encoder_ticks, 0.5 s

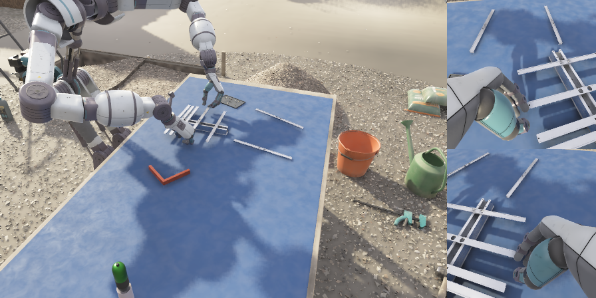R joints 76 59 -76 104 72 -50 57, 651 -203 49, -33 45 -83, 93 0 -37, 12, tips 21 42 153, 33 74 155, 9 74 154. L joints 106 52 -115 106 71 -35 75, 649 143 50, -33 -45 -83, -93 -1 37, 12, tips 21 -42 153, 34 -74 154, 9 -74 154. Torso joints 485. Base. Camera 1241 -1423 968, -24 77 -59, 95 31 2
2916,2718,1182,3229,2864,1478,2695,12,21,42,153,33,74,155,9,74,154,3249,2644,745,3250,2859,1648,2901,12,21,-42,153,34,-74,154,9,-74,154,485,0,0,2048

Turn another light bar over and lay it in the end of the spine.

2899,2754,1187,3297,2838,1477,2734,13,21,41,154,34,75,154,9,74,155,3243,2680,753,3318,2803,1627,2951,12,21,-41,154,34,-75,155,9,-74,155,485,0,0,2048
